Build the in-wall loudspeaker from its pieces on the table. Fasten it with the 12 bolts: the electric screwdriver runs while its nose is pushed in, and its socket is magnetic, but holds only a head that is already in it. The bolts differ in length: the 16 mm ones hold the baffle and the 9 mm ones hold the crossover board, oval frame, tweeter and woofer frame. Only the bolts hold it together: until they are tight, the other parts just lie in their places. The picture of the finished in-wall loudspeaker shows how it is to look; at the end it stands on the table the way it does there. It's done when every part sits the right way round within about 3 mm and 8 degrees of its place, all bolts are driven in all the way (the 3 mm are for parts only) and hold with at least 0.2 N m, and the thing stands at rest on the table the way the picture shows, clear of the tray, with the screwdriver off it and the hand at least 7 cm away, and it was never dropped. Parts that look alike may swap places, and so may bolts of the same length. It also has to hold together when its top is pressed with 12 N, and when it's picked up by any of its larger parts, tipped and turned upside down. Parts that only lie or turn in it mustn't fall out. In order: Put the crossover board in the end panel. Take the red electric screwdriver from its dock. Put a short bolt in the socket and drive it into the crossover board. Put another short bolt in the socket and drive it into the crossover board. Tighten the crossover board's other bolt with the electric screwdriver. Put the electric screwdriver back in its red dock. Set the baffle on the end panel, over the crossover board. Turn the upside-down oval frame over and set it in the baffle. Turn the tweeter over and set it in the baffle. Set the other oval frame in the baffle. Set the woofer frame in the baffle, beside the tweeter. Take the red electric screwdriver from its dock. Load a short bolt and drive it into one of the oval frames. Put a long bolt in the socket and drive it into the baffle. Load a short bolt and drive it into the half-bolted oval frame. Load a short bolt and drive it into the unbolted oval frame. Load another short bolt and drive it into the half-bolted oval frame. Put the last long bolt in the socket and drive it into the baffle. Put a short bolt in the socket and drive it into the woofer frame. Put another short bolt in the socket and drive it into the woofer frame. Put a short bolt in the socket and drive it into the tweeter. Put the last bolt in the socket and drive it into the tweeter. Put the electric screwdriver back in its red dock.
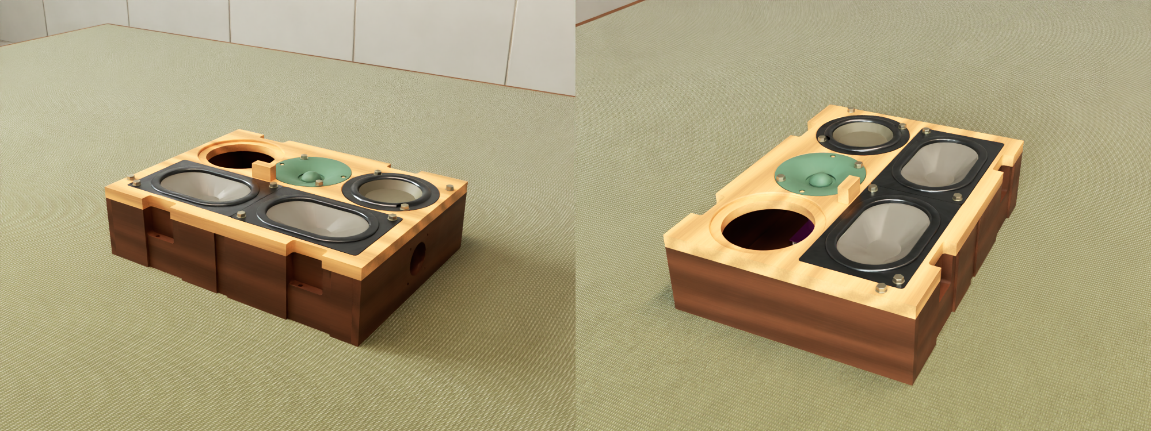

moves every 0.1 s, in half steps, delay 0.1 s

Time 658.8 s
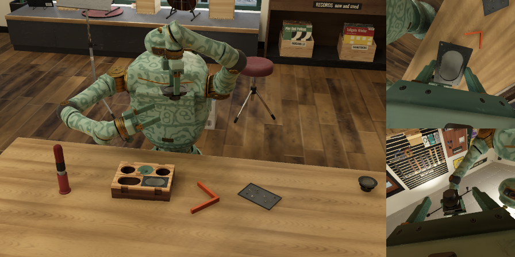C530 R466693616592470525474499596100e368715654 L485671614499600500528500404068e542651640

R446524540485500546500 L479530489500504500500e490516484
R444524539485498551500 L465550480500508500500
R442522538487498552500 L455564474500510500500
R441524535487498552500 L450576470500512500500
R439522536485498551500 L448582469500512500500
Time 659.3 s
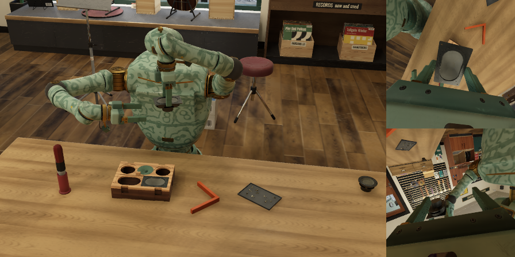C530 R452700626596513526474499596100e354697665 L477683609500600500522500402068e538657634

R438520538484498553500 L448582474500512500500
R437518540484500553500 L447580475500512500500
R435520539484500553500 L448580474500512500500
R432520537487498552500 L448582471500514500500
R430520536487498552500 L445582467500514500500
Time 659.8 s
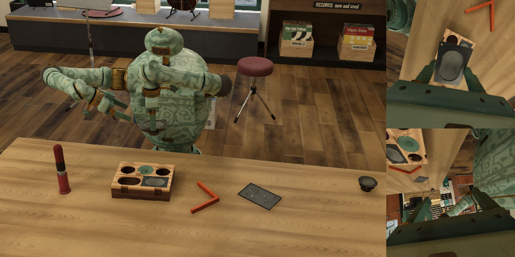C530 R433707636577560521474500597100e348681680 L461707601500600501510501400068e526673625

R432520537486498554500 L442582468498512499500
R433518538484498553500 L443584471498512499500
R434518536487498552500e498462539 L447582473500512500500
R433518535487500552500 L447582473500512500500
R433514535487500552500e496484529 L451576473497512501500
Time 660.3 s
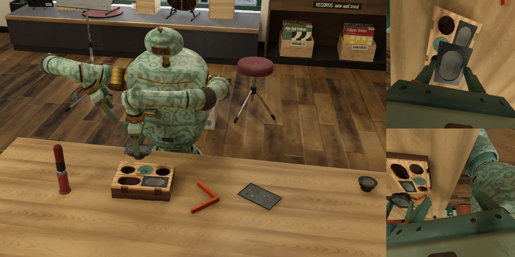C530 R417712644547588513474500597100e346675689 L448727593501600501500501400068e513684623

R433514535487498552500e494500521 L458570476497510501500
R439512532488498545500e494504515 L471556483498508499500
R451508526489498539500e495504511 L482540491
R463502519492500529500 L490520497
R477502513496500521500e499502502 L498512499
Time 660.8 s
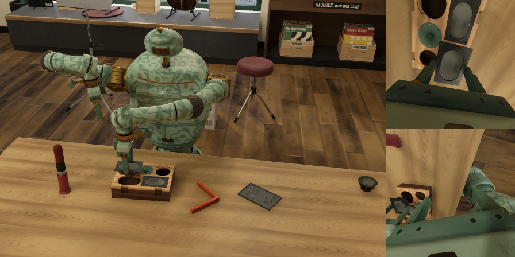C530 R401715651510599502474501596100e344674695 L440743589502600500493500400068e501694625

R487502507499500511500
R495500504 L500500500
R500496504499498502500
R501498503
hold
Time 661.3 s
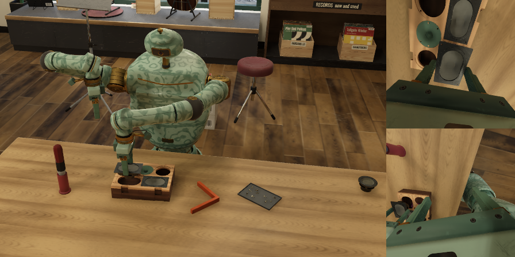C530 R398716653503600501473500596100e344674696 L439744589502600500493500400068e500695625

hold
hold
hold
hold
hold
hold
R501498503
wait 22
L501500503508500497500
L499504502519500494500
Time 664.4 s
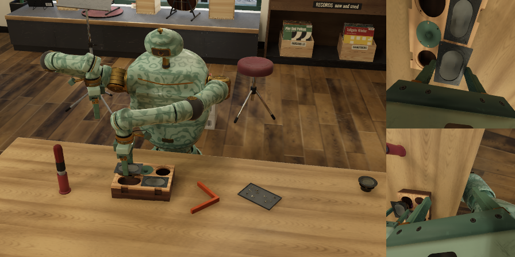C530 R398716652503600501473500596100e344674696 L439744589502600501493501400068e499695626

L499518502519500494500
L499532502513500497500e451520529
Re499500497 L502538501507500499500
L500530500
L497522501
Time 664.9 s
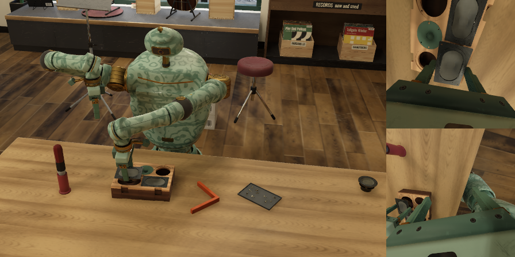C530 R398715652503600501473500596100e344673696 L439750589505599513493513401068e489699631

L500510500
L500504500
L498500499
L495498497e477504515
L496498498e477504515
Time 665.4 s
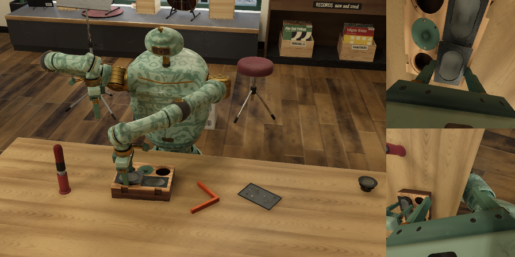C530 R398716652503600501473500596100e344674696 L439754588505599513493514401068e487701633

L496500498495500502500
L497502501487500503500
L499504502483500507500
L499504502482500509500
L498502504486500509500
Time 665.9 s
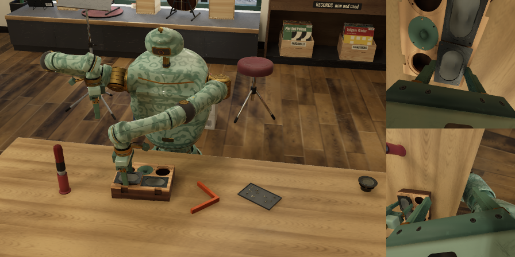C530 R399716653503600501473500596100e344674696 L438755588504600506493506400068e494702628

L499500506493500505500
hold
L500498504
hold
L501496503
hold
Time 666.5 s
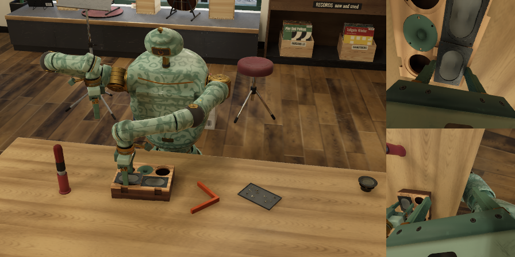C530 R398716652503600501473500596100e344674696 L439756588500600500493500400068e502703624

hold
hold
hold
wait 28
L499500502
hold
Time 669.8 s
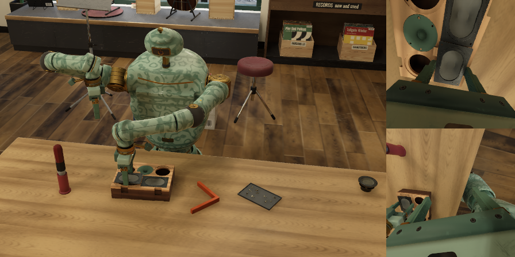C530 R398716652503600501473500596100e344674696 L439756588500600500493500400068e502703624

L500502500
L500502500
L500502500
L501502503
hold
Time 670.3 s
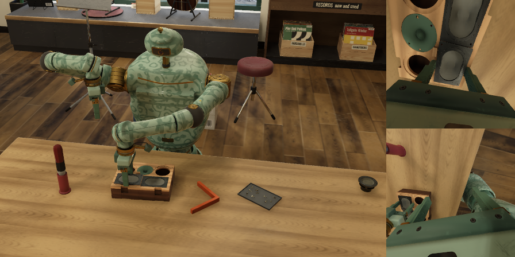C530 R398716652503600501473500596100e344674696 L439757588500600500493500400068e501704624

L501502503
L501504503
hold
L499496502
hold
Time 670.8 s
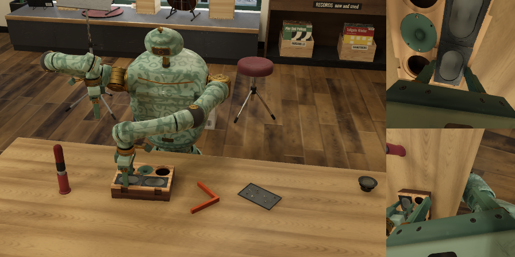C530 R398716653503600501473500596100e344674696 L439758588500600499493499400068e502704624

hold
hold
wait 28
L501498503499500502514
L501498503501500503507
L500500500502500501500
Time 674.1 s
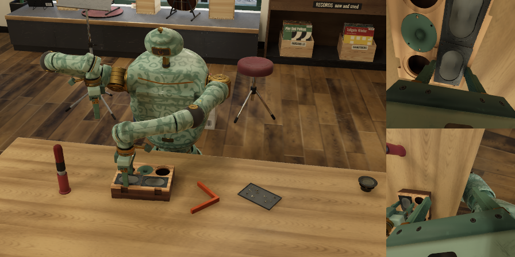C530 R398716652503600501473500596100e344674696 L438757589499600499493499400082e502704624

hold
hold
hold
L502498501
L502484501
L501464503
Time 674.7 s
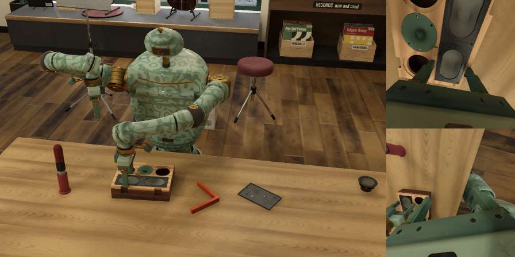C530 R398716653503600501473500596100e344674696 L438757588499600500493500400075e502704624

L501448503
L501444503
L501460503
hold
L500496500
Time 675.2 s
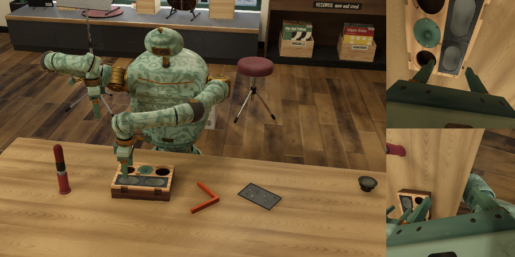C530 R398716653503600501473500596100e344674696 L439747589499600500493500400075e501697625

hold
hold
hold
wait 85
B500506500
B500518500
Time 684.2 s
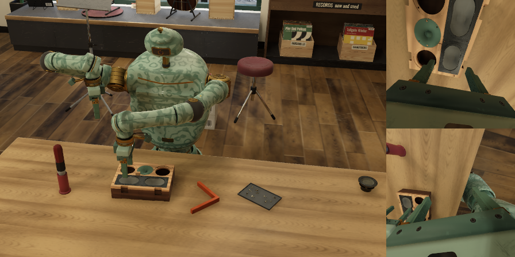C530 R398716652503600501473500596100e344674696 L439746588499600500493500400075e501697625

B499534500
B499547500
B499555500
L502498501 B500556500
B499552500
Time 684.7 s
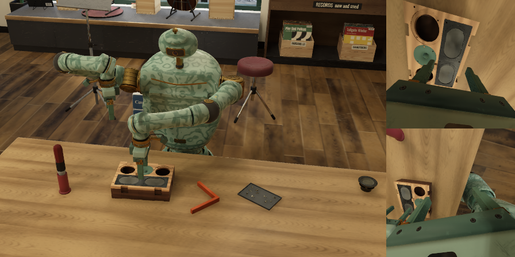C530 R417716650503600501473500596100e362674693 L457746586499600500493500400075e519697622

B499543500
B500529500
hold
hold
hold
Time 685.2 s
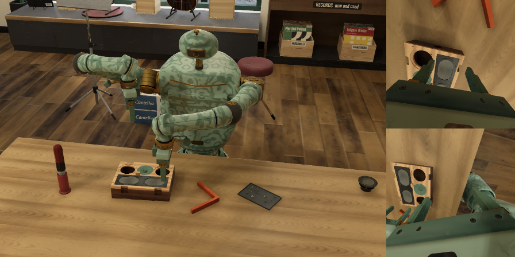C530 R435715647503600501473500596100e380674690 L476746583499600500493500400075e538697619

hold
hold
hold
hold
hold
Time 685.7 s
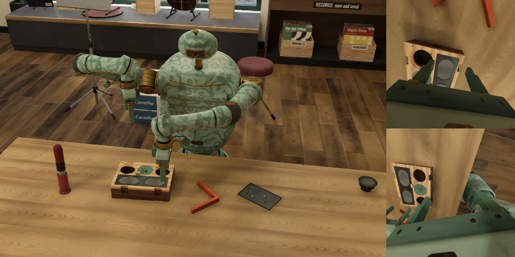C530 R435716647503600501473500596100e380674690 L475746583499600500493500400075e538697619

hold
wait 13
L502496501
L502494501
L508490502
L518488505
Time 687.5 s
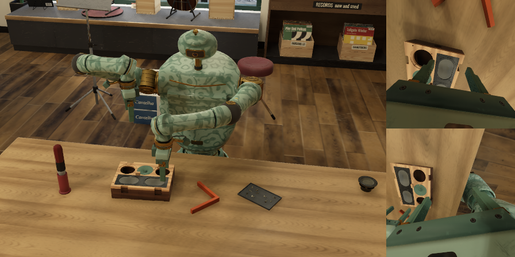C530 R435716647503600501473500596100e380674690 L475746583499600500493500400075e538697619

L542490506
L566496507
L589498505500498500500
L601500505500498500513
L605498505
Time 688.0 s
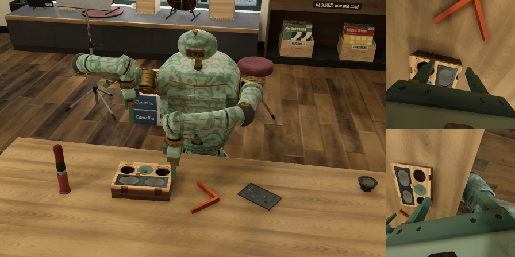C530 R435716647503600501473500596100e380674690 L488744584499600500493499400075e553696614

L607500506503498499500
L607500506
L607502506501498498500
L609502507
L609502507501498498500
